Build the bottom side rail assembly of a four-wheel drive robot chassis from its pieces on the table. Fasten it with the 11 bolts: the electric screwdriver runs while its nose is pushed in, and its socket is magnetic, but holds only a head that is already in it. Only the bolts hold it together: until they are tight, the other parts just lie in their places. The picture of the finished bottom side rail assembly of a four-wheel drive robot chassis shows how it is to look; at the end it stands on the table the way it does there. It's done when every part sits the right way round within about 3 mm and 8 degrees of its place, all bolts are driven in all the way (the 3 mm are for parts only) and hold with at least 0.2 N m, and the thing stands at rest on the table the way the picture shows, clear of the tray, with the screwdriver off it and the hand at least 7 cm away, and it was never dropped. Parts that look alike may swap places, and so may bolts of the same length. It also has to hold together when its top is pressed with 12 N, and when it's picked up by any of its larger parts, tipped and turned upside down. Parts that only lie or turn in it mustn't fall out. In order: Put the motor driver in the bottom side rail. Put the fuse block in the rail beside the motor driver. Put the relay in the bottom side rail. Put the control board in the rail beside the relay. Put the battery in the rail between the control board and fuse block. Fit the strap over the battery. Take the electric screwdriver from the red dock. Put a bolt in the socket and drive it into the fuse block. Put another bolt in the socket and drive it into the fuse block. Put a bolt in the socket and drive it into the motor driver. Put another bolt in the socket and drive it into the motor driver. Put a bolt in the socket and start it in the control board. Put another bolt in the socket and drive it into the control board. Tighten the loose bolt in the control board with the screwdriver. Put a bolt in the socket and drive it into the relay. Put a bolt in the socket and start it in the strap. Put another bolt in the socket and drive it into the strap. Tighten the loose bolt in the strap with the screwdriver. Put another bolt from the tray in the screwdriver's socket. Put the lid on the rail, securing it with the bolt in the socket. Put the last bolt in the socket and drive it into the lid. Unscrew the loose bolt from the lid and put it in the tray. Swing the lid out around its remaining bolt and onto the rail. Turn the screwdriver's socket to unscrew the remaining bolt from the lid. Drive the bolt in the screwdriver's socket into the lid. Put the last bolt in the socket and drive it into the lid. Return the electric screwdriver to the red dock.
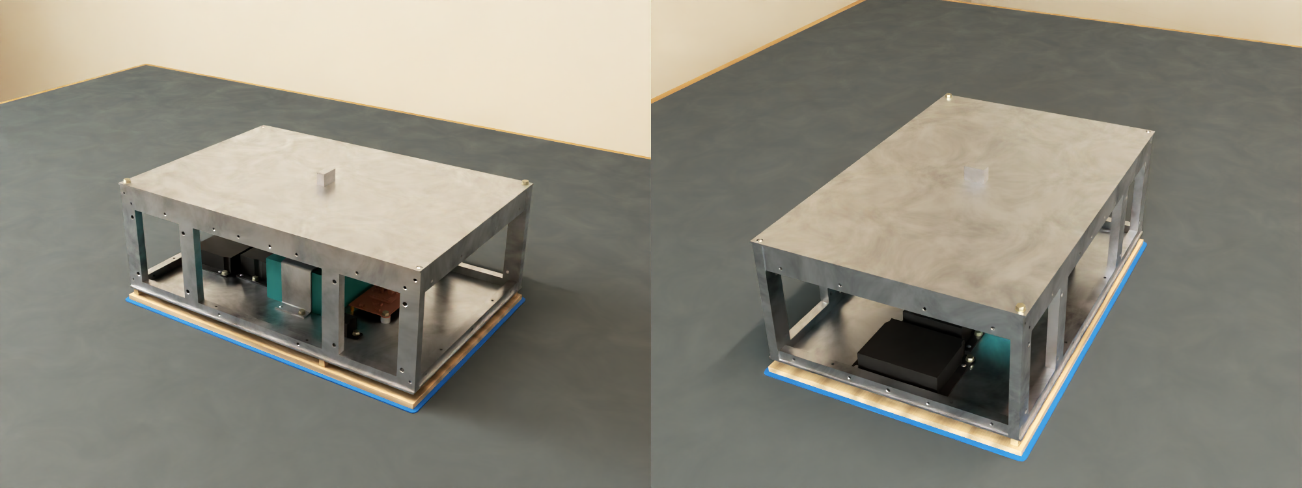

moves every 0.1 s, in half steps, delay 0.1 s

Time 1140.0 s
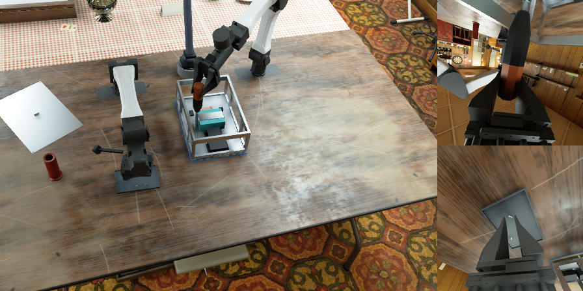C551 R448821466500600499496501600018 L507778529448531420584499445034

R499500502501432498500
R504500502500454500500
R507500504499476502500
R508502502496492503500
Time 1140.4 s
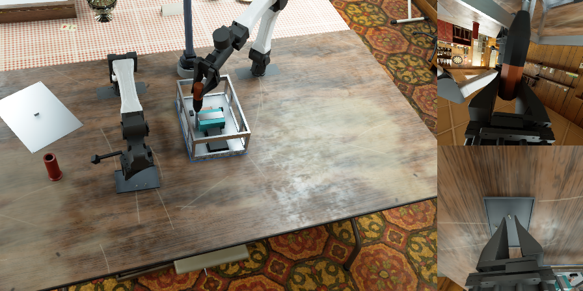C551 R449821466501600499457501590018 L507778529448531421584499445034

R511502501496498504500
R511500501
hold
hold
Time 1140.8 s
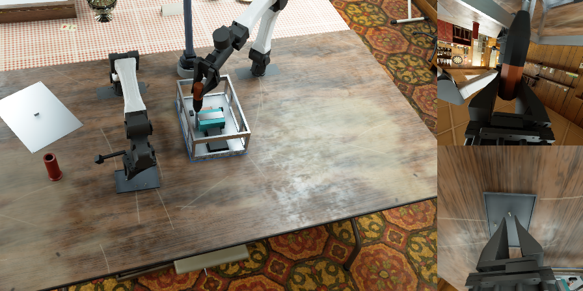C551 R451822467499600497455502589018 L507778529448531421584499445034

hold
hold
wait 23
R498502499497502501497
R500510500497502501508
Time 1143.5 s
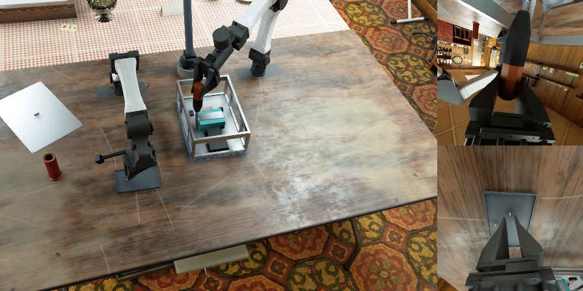C551 R451822467499600497455502589016 L507778529448531421584499445034

R500516500
R501516498499500502497
R501514498
R500510500
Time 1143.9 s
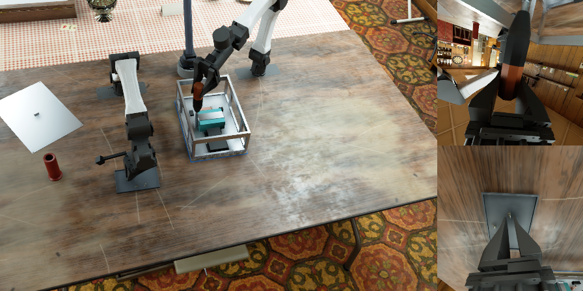C551 R451824467498600496455503589013 L507778529448531421584499445034

hold
hold
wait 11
R502500501
R502498501
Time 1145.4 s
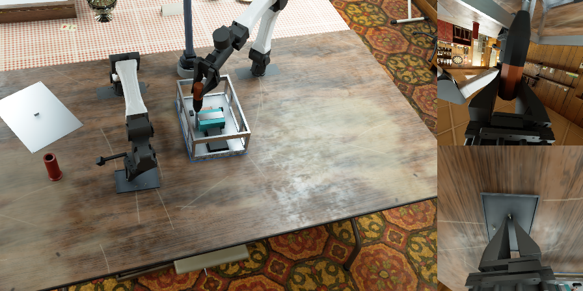C551 R451825467498600496455503589013 L507778529448531421584499445034

hold
R500502500
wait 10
R499500502500500500497
R499500502500500500508
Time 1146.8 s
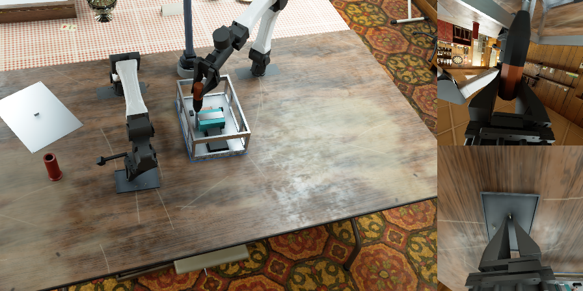C551 R451825467498600496455503589011 L507778529448531421584499445034

R500500500500500500497
hold
R500500500500500500497
R500500500500500500497
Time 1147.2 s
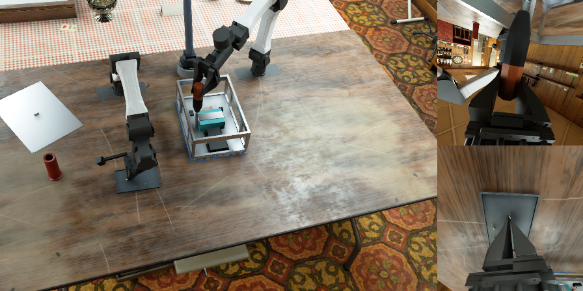C551 R451825467498600496455503589005 L507778529448531421584499445034

R502500501500500500497
R500500500
hold
hold
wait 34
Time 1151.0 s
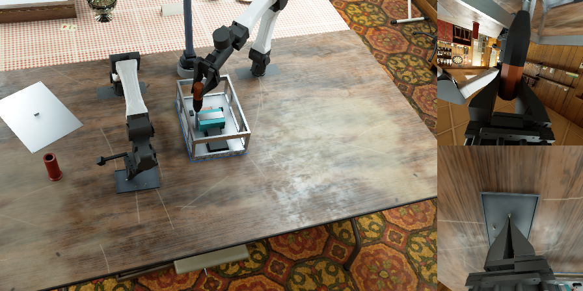C551 R451825467498600496455503589002 L507778529448531421584499445034

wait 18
R500498500 L496478491
R499494502 L494472490
R498490504500502500500 L493464487490500506500
R493480510499508497500 L494444486
R488472519501514494500 L491420487487500509500
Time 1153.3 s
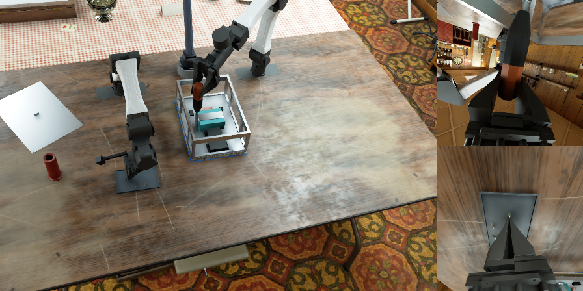C551 R451824468498600496455503590002 L507778529448532421583499445034

R478468534502522492500 L488394483483500512500
R472470546505528491500 L488376478482500513500
R465472556505534489500 L489358477480500517500
R462476562506538487500 L488352478481498520500
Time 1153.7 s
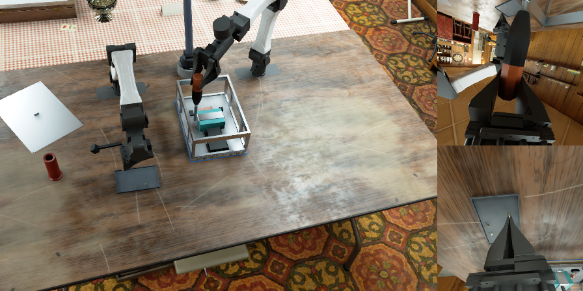C551 R447819474503600498469503595002 L505764527447529420583500445034

R464480562508540488500 L485360481482494522500
R467484562510540489500 L478372482480490526500
R469488561509540491500 L465394480480486530500
R473492558509540491500 L454416484479488532500
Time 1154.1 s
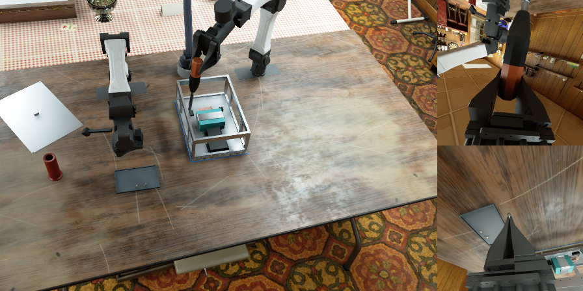C551 R440815485510599501495499600002 L503746524449520416586504449034

R477492558511542492500 L448440487478492536500
R485492557511540492500 L447460494474496538500
R486492555513540493500 L455482504471500539500
R490494551513540491500 L470498514470502537500
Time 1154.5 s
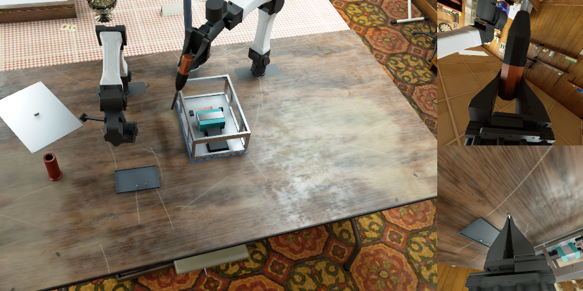C551 R436814496517599504521492598002 L493744523451506413587513452034

R494494551513540491500 L485506521472504533500
R499494551513540493500 L495504522476502530500
R501494547513540493500 L500496518480500526500
R502496546513540493500 L501486512
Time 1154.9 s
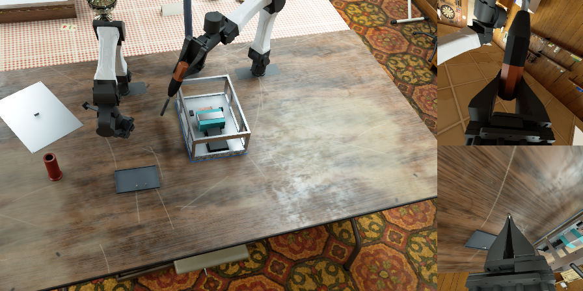C551 R434813505524597507544483588002 L490755526450493414584519450034

R505498543515540492500 L500476504486500520500
R509498545517538493500 L499466502
R510498543517538493500 L497460501
R509496540516538495500
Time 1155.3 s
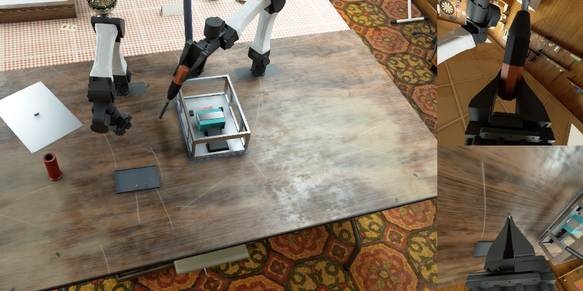C551 R435812513531595510563472572002 L490759526450491414584520450034

R512494538516538495500
R516494535517538493500
R518494531519538494500
R520494528519538494500
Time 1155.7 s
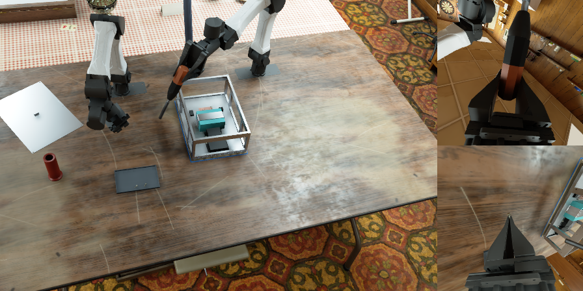C551 R437812520538592512577462551002 L490759526450491414584520450034

R520492526521538495500
R521492524521538495500
R522492522521536495500
R523492521521536495500
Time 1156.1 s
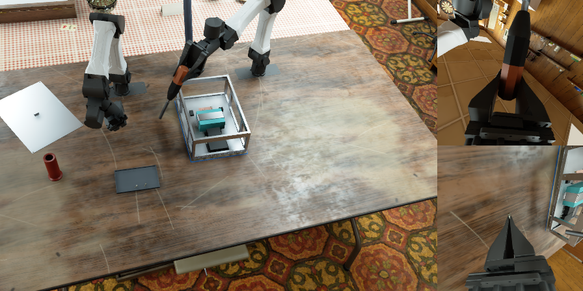C551 R440811524544589514584454528002 L490759526450491414584520450034

R523490516522536496500
R524488514523536494500
R524488510523536494500
R526490506525534495500
